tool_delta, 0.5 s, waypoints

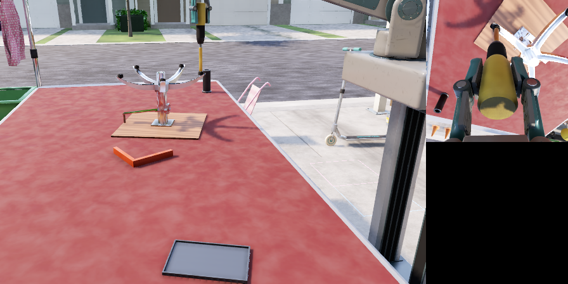R -41 77 1328, 0 100 -1, -81 -1 -59, 34. Base. Camera 456, 0 36 93, 100 0 0

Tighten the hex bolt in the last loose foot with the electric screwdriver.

R499503500501499576485 B500500500
